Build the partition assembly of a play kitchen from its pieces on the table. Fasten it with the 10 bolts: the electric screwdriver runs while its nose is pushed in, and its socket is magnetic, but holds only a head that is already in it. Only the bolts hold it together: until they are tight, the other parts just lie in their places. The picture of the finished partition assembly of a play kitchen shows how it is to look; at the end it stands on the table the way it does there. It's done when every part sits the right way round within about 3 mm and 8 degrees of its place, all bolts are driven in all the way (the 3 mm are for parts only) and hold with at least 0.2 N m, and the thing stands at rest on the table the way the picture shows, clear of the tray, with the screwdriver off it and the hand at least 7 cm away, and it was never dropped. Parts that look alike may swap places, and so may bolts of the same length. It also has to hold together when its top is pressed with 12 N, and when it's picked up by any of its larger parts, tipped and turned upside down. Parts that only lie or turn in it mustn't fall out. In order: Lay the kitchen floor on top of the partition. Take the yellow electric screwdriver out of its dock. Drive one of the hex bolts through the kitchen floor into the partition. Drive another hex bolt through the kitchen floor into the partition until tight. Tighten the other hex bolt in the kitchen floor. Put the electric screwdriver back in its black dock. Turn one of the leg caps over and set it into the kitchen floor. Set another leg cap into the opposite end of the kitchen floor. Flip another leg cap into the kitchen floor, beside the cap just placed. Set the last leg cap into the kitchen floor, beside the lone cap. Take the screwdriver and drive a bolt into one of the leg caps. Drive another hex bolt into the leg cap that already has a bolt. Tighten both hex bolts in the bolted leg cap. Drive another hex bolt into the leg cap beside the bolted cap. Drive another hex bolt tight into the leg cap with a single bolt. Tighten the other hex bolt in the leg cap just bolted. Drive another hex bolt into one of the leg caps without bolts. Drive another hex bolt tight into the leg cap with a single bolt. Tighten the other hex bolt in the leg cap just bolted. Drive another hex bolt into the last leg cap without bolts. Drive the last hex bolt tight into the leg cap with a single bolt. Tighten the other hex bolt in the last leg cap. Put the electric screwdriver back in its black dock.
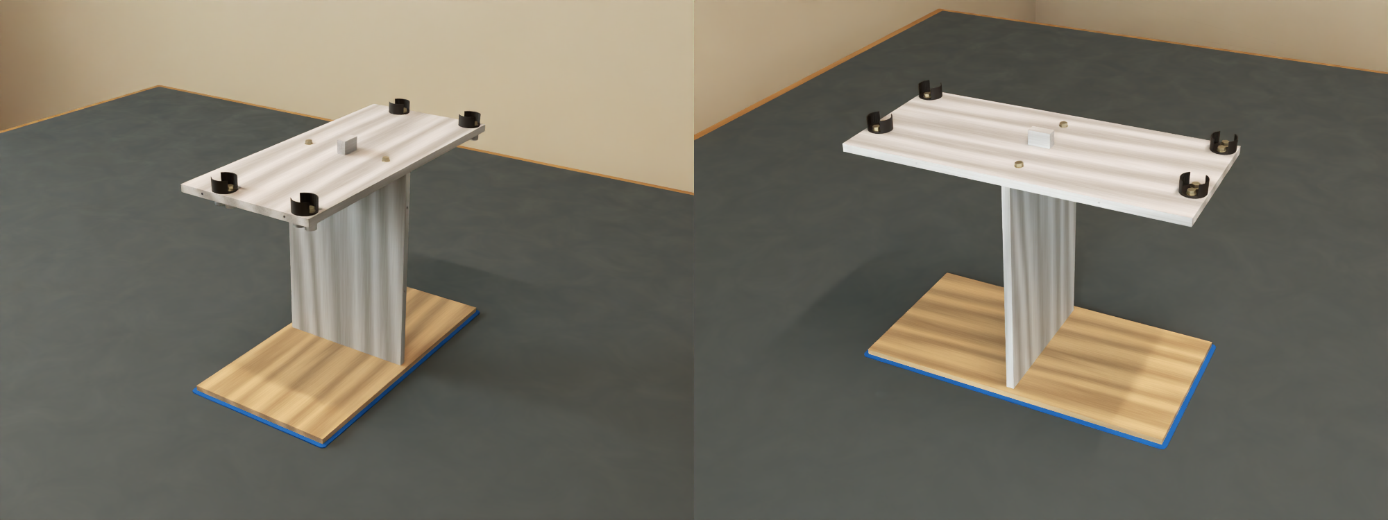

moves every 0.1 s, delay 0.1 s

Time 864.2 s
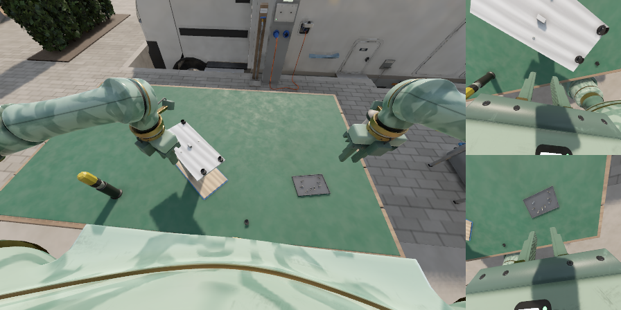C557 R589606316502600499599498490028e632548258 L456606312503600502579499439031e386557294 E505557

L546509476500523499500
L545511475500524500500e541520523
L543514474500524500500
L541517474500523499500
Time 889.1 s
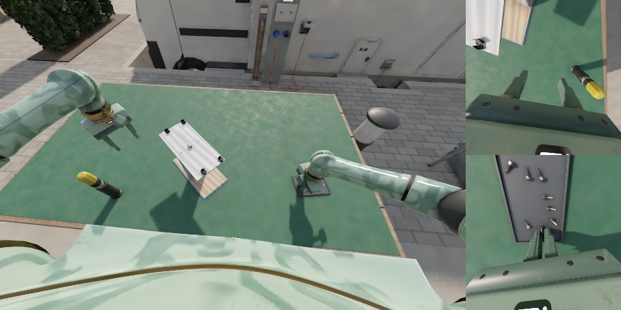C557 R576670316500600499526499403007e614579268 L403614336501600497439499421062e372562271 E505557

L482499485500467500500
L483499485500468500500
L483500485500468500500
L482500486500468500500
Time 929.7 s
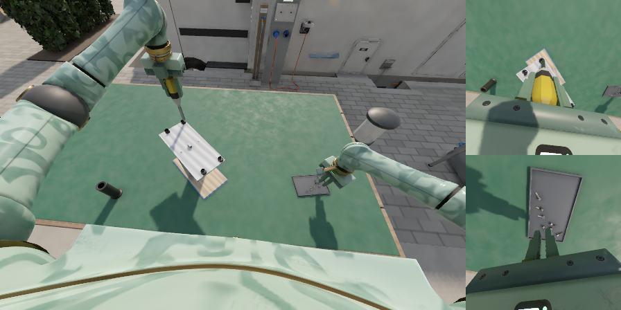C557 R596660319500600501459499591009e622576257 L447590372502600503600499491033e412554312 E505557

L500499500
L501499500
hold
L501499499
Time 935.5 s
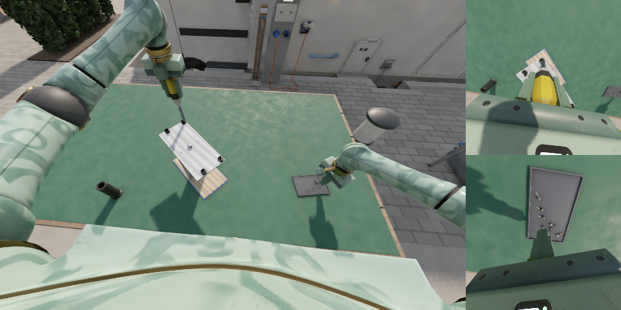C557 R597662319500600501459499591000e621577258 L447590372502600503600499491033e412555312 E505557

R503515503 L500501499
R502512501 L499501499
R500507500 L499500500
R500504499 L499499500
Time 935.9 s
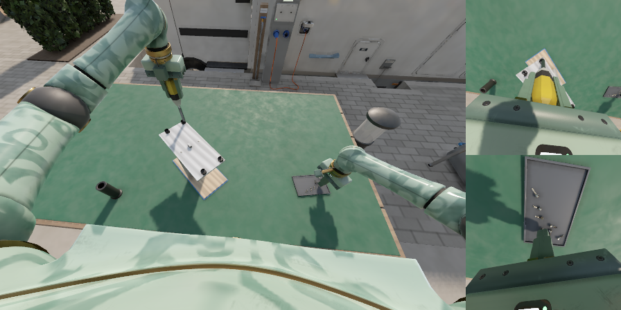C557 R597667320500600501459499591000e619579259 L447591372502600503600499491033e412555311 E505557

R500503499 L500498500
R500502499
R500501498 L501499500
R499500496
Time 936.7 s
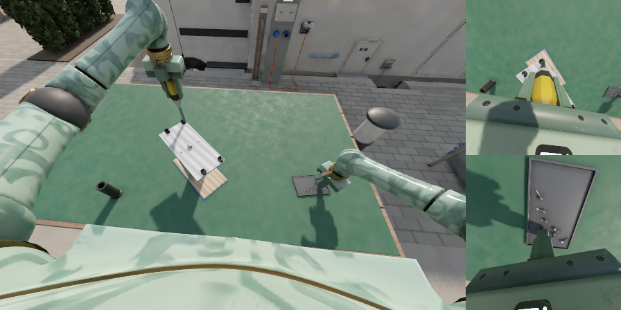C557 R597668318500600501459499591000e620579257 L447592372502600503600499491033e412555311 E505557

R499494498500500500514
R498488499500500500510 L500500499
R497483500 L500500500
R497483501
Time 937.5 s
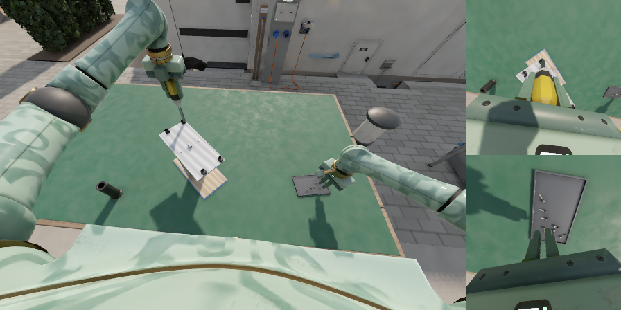C557 R595660317500600501459499591010e623576256 L447592373501600503600499491033e412555312 E505557

hold
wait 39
R501501500500501500503
R503504501 L500502499
R505508502500502500496 L500503499
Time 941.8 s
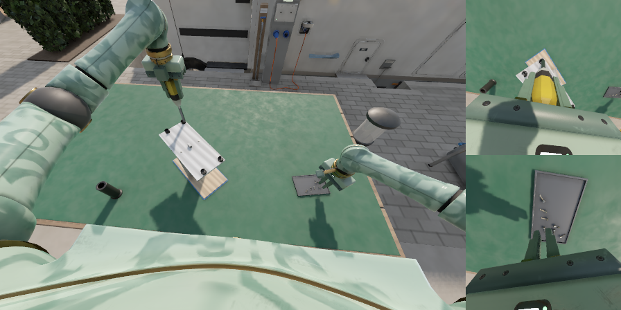C557 R596661317500600501459499591013e622576257 L447592373501600503600499491033e412555312 E505557

R508514502500503500500 L500504499
R509517502500504500500
R506516502
R503511502
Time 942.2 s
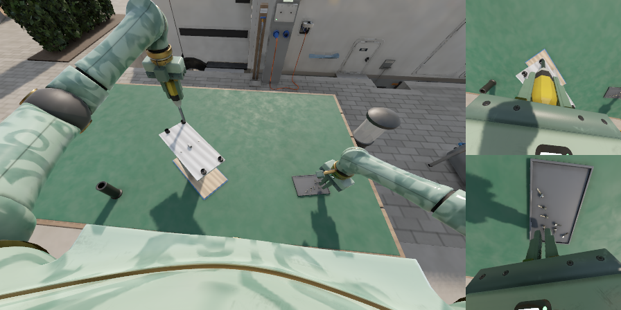C557 R598666318500600501463499593008e621578257 L447592373501600504600499491033e412556312 E505557

R501508501501501500500 L500503499
R500505500 L499504499
hold
R500501500
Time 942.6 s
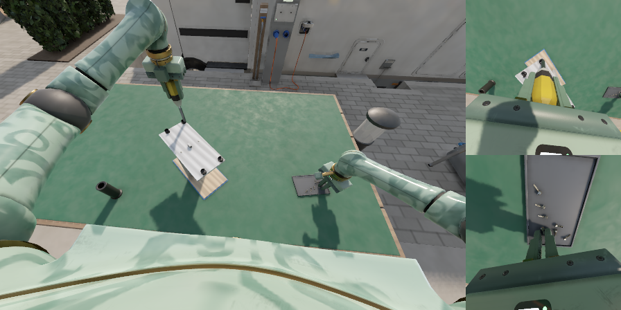C557 R599670318500600501464499593008e619580258 L447592373502600504600498491033e412556311 E505557

hold
hold
hold
hold
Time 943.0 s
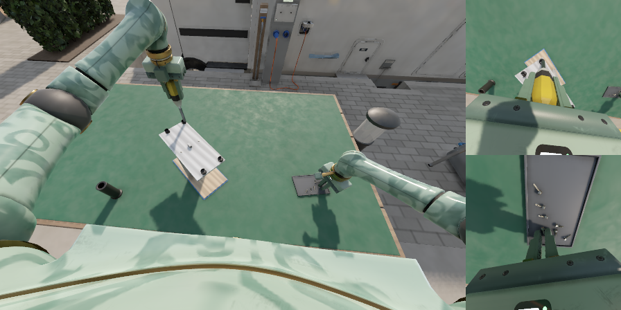C557 R599670318500600501464499593008e619580258 L447592373502600503600498491033e412556312 E505557

hold
hold
hold
hold
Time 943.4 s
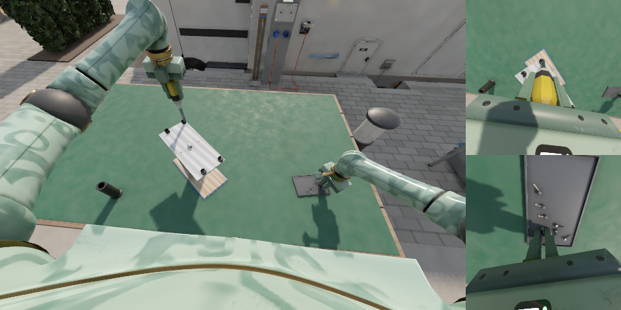C557 R599670318500600501464499593008e619580258 L447592373502600503600498491033e412556312 E505557

hold
L498502499
L499501499
L499500500
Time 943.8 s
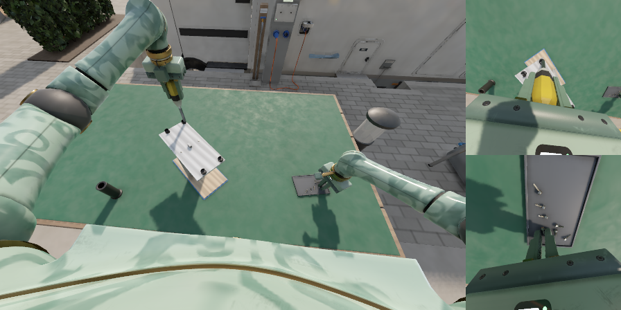C557 R599670318500600501464499593008e619580258 L447592372502600503600498491033e412556312 E505557

Le503504500
hold
hold
hold
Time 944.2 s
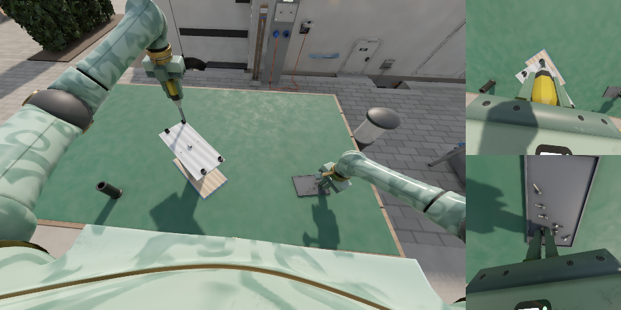C557 R599670318500600501464499593008e619580258 L447592372502600503600498491033e413556312 E505557

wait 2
R500500500500500500503 L499501500
R500500500500500500503 L500498500
R500500500500500500489 L501497500
L501496500
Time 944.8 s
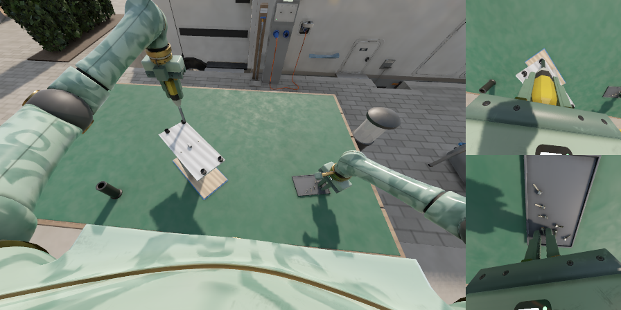C557 R599670318500600501464499593010e619580258 L447591372502600503600499491033e413556312 E505557

L501495499
L500496499
L499498499
hold
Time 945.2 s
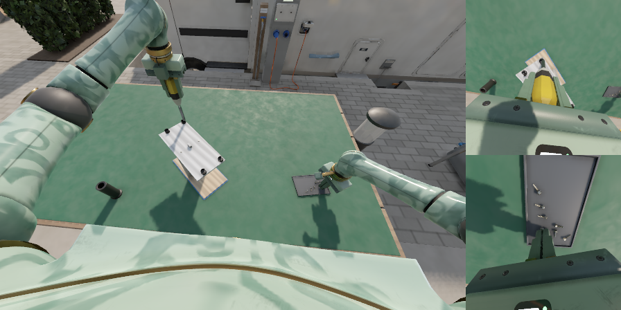C557 R599670318500600501464499593002e619580258 L448591372502600503600499491033e413555312 E505557

L499499499
hold
hold
hold
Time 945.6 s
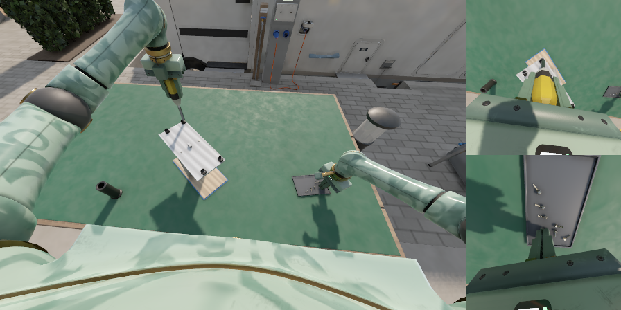C557 R599670318500600501464499593002e619580258 L447591372502600503600499491033e413556311 E505557

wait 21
R500498499
R500496499
R498492499 L500499499
R494488500
R485487501500501502500
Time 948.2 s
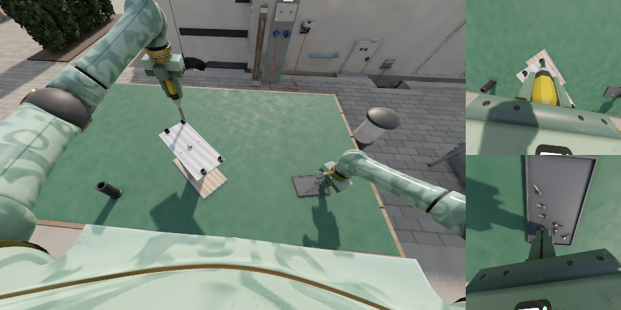C557 R598667318500600502464499593002e620579257 L447591372502600503600499491033e413556311 E505557

R474488501500503504500 L500500500
R462491502500505506500
R453495504500506508500e491505510 L500499499
R447498504500506508500 L500499498
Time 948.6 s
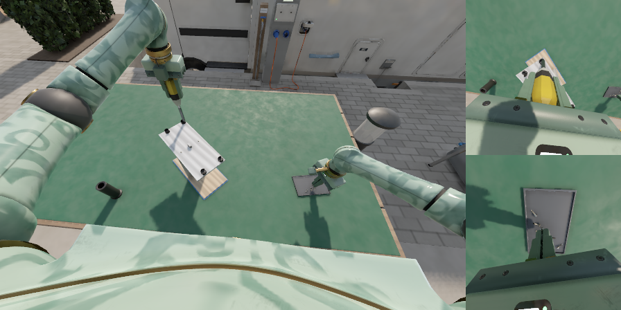C557 R584663319492600502470496595002e618580259 L447591372501600503600499491033e413556311 E505557

R446499503500506508500 L499499498
R445499503500506509500
R446497503500506509500 L499498500
R446496503500506509500 L500499501
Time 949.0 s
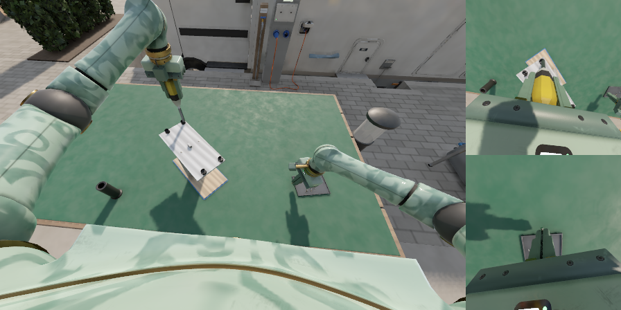C557 R564663321482598503479493597002e614583263 L447592372502600503600499491033e412556311 E505557

R447498502499506508500
R447500502499506508500
R446500504499506509500
R445499505499506509500
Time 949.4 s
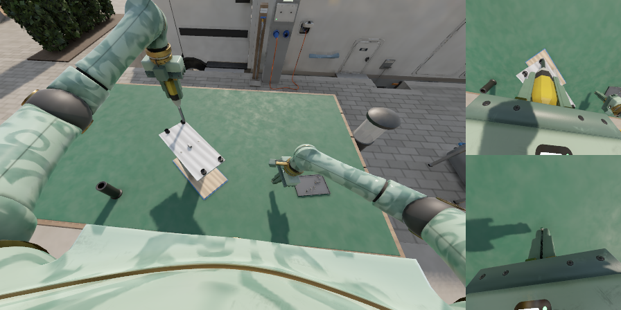C557 R539663322469595503489493599002e602590269 L447592372502600503600499491033e413556311 E505557

R445498504499506508500 L500499499
R445498504499506508500
R446498504499506509500
R447498505499506509500
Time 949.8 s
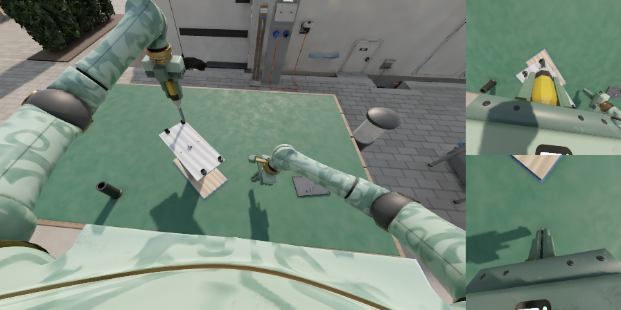C557 R516662324458591504499495600002e589596273 L447592372502600503600499491033e413556311 E505557

R447499506499505508500 L500499499
R448500506498505508500
R451500505498505508500
R458501504499505507500
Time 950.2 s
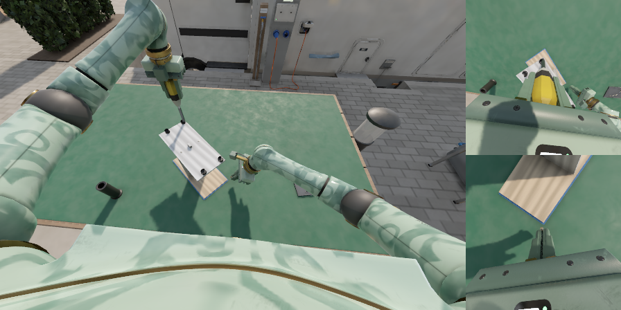C557 R497663326449586505506498600002e578598275 L447592372502600503600499491033e413556311 E505557

R467504502499504505500
R476506501499502504500
R486506500500501502500 L500499499
R494504500
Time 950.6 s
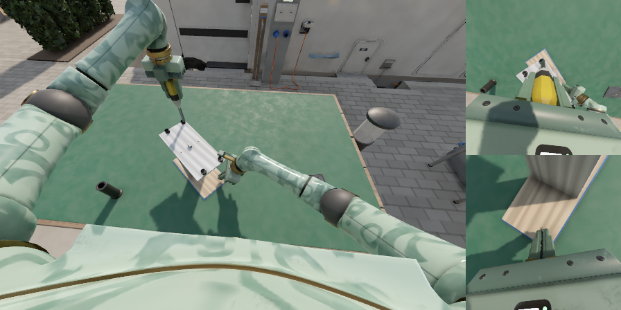C557 R483665328443582506510500599002e565600276 L447592372502600503600499491033e413556311 E505557

hold
hold
R500499500
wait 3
R500500499
R500502499 L501498499
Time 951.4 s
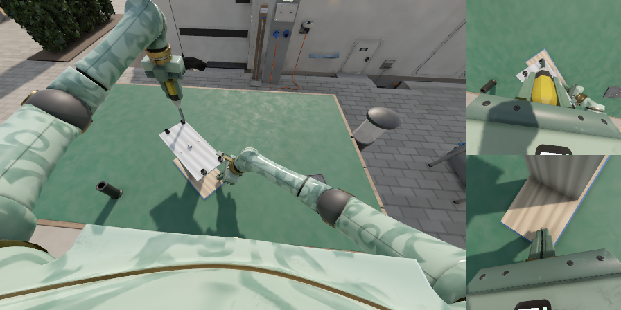C557 R483665328443582506510500599002e564600276 L447592372502600503600499491033e412556311 E505557

R499504500 L501497499
R499506500 L501496499
R500505500
R501503499
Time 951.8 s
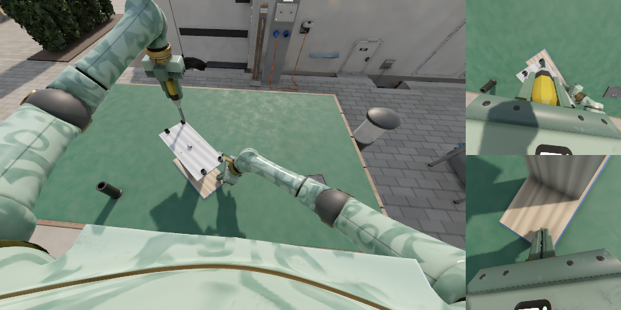C557 R482667328443582506510500599002e563601276 L447591372502600503600499491033e413556311 E505557

R500502499 L500499499
L499500498
L499500499
L500499501
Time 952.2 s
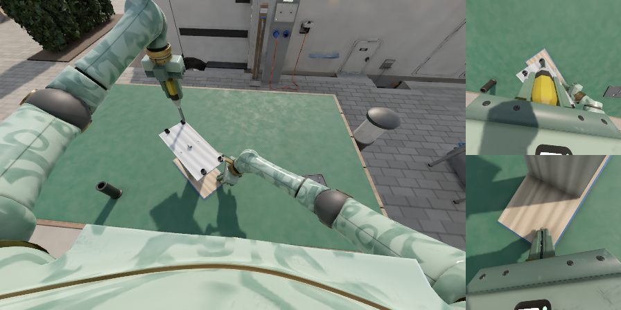C557 R482668328443582506510500599002e562601276 L447591372501600503600499491033e412556311 E505557

L501499502
hold
L501499499
hold
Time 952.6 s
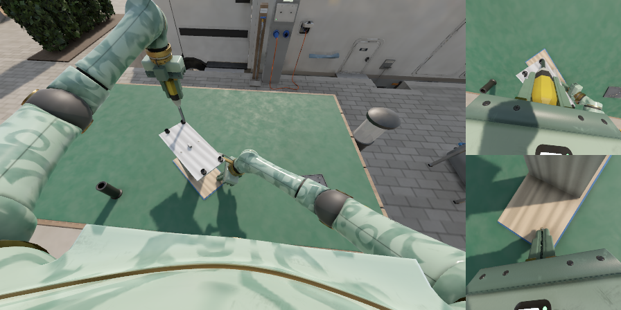C557 R482668328443582506510500599002e562601276 L447592372502600503600499491033e413556311 E505557

hold
hold
L499499500
hold
L500499500
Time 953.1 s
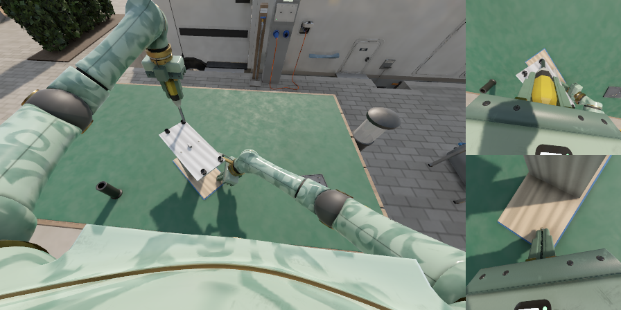C557 R482668328443582506510500599002e563601276 L447592372502600503600499491033e413556311 E505557

hold
hold
hold
L500499499
hold
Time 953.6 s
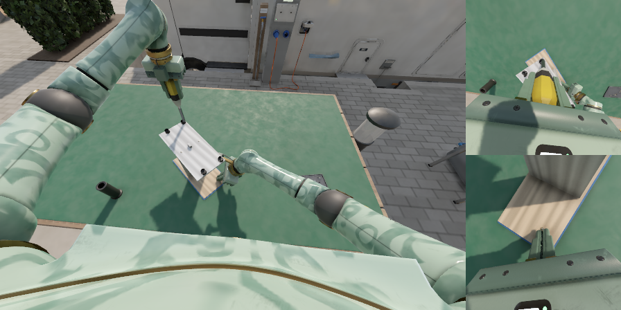C557 R482668328443582506510500599002e563601276 L447592372502600503600499491033e413556311 E505557

hold
hold
L500499500
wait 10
L500501500
hold
L500502500
L500503500
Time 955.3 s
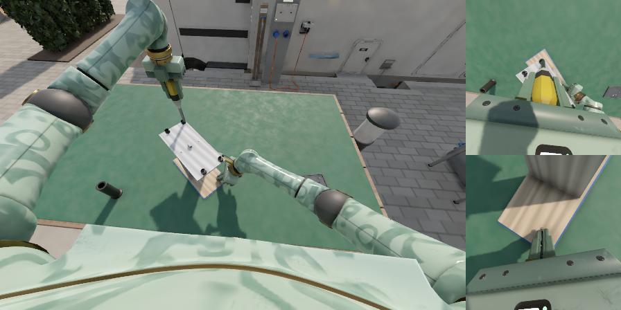C557 R482668328443582506510500599002e562601276 L447592373502600503600499491033e413556312 E505557

hold
L500503500
hold
hold
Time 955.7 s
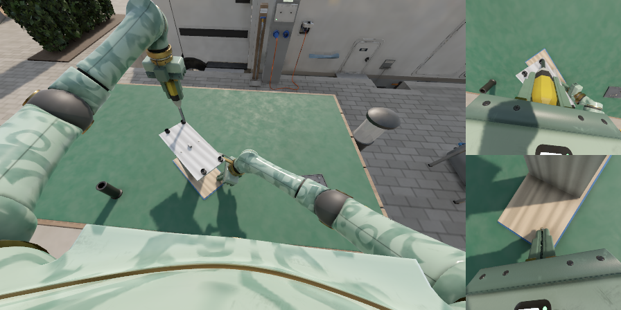C557 R482668328443582506510500599002e562601276 L447592373502600503600499491033e413556312 E505557

hold
hold
hold
hold
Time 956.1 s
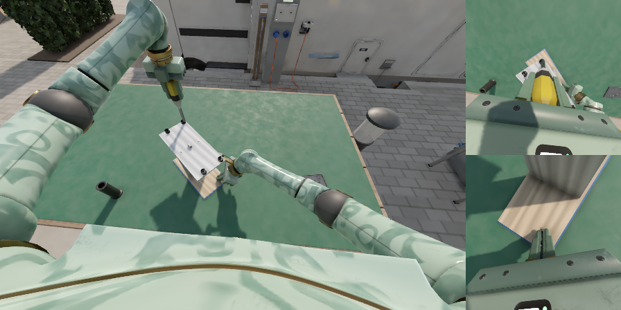C557 R482668328443582506510500599002e562601276 L447592373502600503600499491033e413556312 E505557

hold
hold
hold
hold
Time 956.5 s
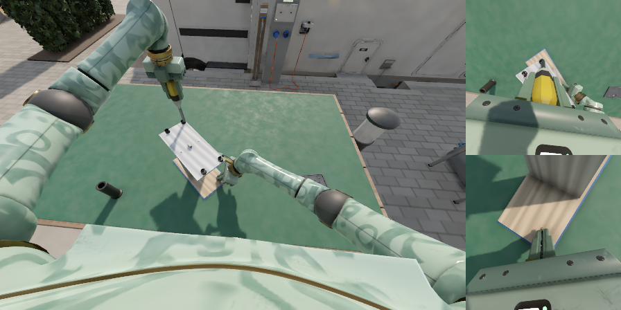C557 R482668328443582506510500599002e562601276 L447592373502600503600499491033e413556312 E505557

hold
hold
hold
L500501499
L500499500
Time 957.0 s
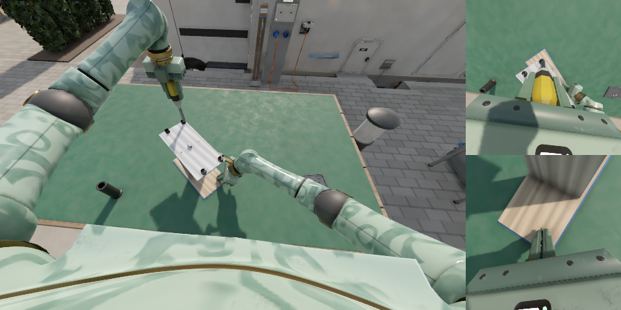C557 R482668328443582506510500599002e562601276 L447592372501600503600499491033e413556312 E505557

hold
L500500500
hold
hold
hold
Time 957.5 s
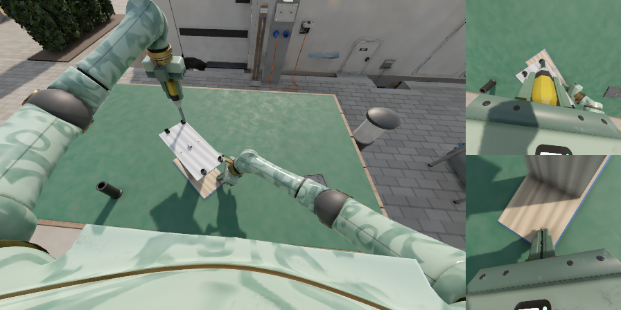C557 R482668328443582506510500599002e562601276 L447592372501600503600499491033e413556312 E505557

hold
L500501500
L500503500
L500504500
hold
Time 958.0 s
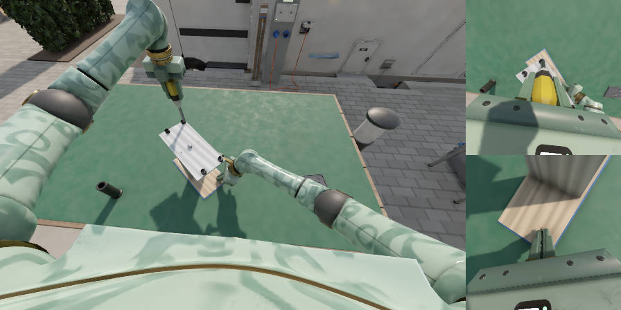C557 R482668328443582506510500599002e562601276 L447592373502600503600499491033e413556312 E505557

hold
hold
hold
hold
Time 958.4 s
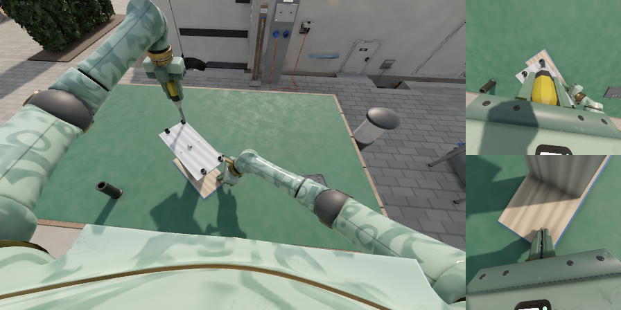C557 R482668328443582506510500599002e562601276 L447593373502600503600499491033e413557312 E505557

hold
hold
hold
hold
